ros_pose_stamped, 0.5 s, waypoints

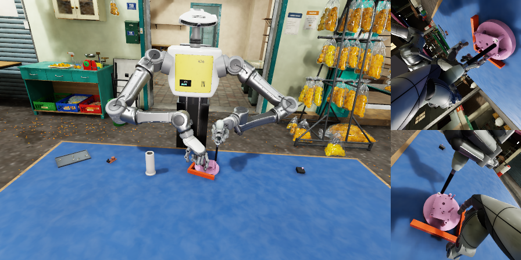R 527 41 38, -6 -11 -99, 50 86 -13, 50, tips 12 10 131, 16 105 132, 7 47 80, -11 43 71. L 547 148 181, 99 -3 -11, 5 99 13, 0, tips 19 -51 133, 17 -64 134, 7 -41 78, -10 -36 72. Base. Camera 1391 38 628, -90 -1 -43, -3 100 5
right_pose: {position: {x: 0.5267, y: 0.0413, z: 0.0384}, orientation: {x: -0.258, y: -0.964, z: 0.061, w: 0.016}}
right_gripper: {position: 0.0501}
right_thumb: {thumb_x: 0.0122, thumb_y: 0.0100, thumb_z: 0.1310}
right_index: {index_x: 0.0156, index_y: 0.1055, index_z: 0.1323}
right_middle: {middle_x: 0.0071, middle_y: 0.0470, middle_z: 0.0798}
right_ring: {ring_x: -0.0107, ring_y: 0.0434, ring_z: 0.0709}
left_pose: {position: {x: 0.5470, y: 0.1482, z: 0.1810}, orientation: {x: 0.062, y: 0.744, z: 0.034, w: 0.665}}
left_gripper: {position: 0.0000}
left_thumb: {thumb_x: 0.0186, thumb_y: -0.0506, thumb_z: 0.1333}
left_index: {index_x: 0.0171, index_y: -0.0642, index_z: 0.1341}
left_middle: {middle_x: 0.0068, middle_y: -0.0406, middle_z: 0.0783}
left_ring: {ring_x: -0.0099, ring_y: -0.0362, ring_z: 0.0715}
base: {forward: 0.0000, left: 0.0000, turn_left: 0.000}

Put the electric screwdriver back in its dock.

right_pose: {position: {x: 0.5249, y: 0.0406, z: 0.0441}, orientation: {x: -0.259, y: -0.964, z: 0.065, w: 0.016}}
right_gripper: {position: 0.0438}
right_thumb: {thumb_x: 0.0123, thumb_y: 0.0102, thumb_z: 0.1317}
right_index: {index_x: 0.0157, index_y: 0.0921, index_z: 0.1325}
right_middle: {middle_x: 0.0071, middle_y: 0.0475, middle_z: 0.0791}
right_ring: {ring_x: -0.0107, ring_y: 0.0432, ring_z: 0.0706}
left_pose: {position: {x: 0.5455, y: 0.1473, z: 0.1818}, orientation: {x: 0.062, y: 0.745, z: 0.034, w: 0.664}}
left_gripper: {position: 0.0001}
left_thumb: {thumb_x: 0.0186, thumb_y: -0.0534, thumb_z: 0.1321}
left_index: {index_x: 0.0175, index_y: -0.0623, index_z: 0.1338}
left_middle: {middle_x: 0.0069, middle_y: -0.0428, middle_z: 0.0752}
left_ring: {ring_x: -0.0105, ring_y: -0.0397, ring_z: 0.0661}
base: {forward: -0.0001, left: -0.0001, turn_left: 0.000}
